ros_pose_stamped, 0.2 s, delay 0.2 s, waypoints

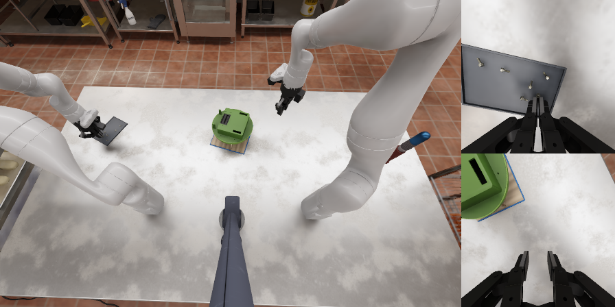R 436 -203 173, 0 0 -100, 78 -63 0, 31. L 375 655 28, 1 3 -100, -97 24 0, 2. Camera -98 2 805, 44 1 -90, 3 -100 0
right_pose: {position: {x: 0.4360, y: -0.2030, z: 0.1734}, orientation: {x: -0.903, y: -0.430, z: -0.001, w: 0.002}}
right_gripper: {position: 0.0305}
left_pose: {position: {x: 0.3749, y: 0.6545, z: 0.0283}, orientation: {x: -0.617, y: 0.787, z: 0.009, w: 0.013}}
left_gripper: {position: 0.0015}

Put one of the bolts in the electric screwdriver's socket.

right_pose: {position: {x: 0.4486, y: -0.3391, z: 0.1486}, orientation: {x: -0.946, y: -0.323, z: -0.001, w: 0.001}}
left_pose: {position: {x: 0.3747, y: 0.6542, z: 0.0274}, orientation: {x: -0.617, y: 0.787, z: 0.009, w: 0.013}}
left_gripper: {position: 0.0000}
